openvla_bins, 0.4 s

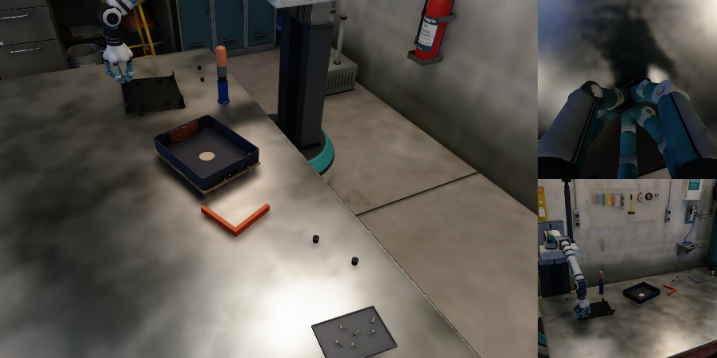R -577 -393 1572, -5 75 66, 94 -19 29, 0, tips 0 -11 145, 14 -3 145, 1 1 140, -4 8 144, -13 -2 144. Base. Camera 773, 2 -76 -65

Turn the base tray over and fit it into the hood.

141 93 90 142 113 146 21 128 128 128 128 128 128 128 128 128 128 128 128 128 128 128 128 128 128
